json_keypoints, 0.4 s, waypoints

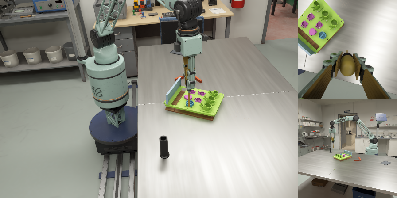R -311 -851 1065, 2 -1 -100, -73 -69 -1, 34. Base. Camera -1257 -1310 1708, 66 49 -57, 55 -83 -9
{"arm": {"points": [-313.8, -849.7, 1185.4, -291.4, -832.5, 1065.7, -330.7, -869.5, 1065.1]}, "base": [0.0, 0.0, 0.000]}

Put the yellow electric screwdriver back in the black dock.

{"arm": {"points": [-475.1, -827.2, 1197.0, -455.6, -815.9, 1077.0, -490.8, -843.2, 1077.0]}, "base": [0.1, 0.0, 0.000]}
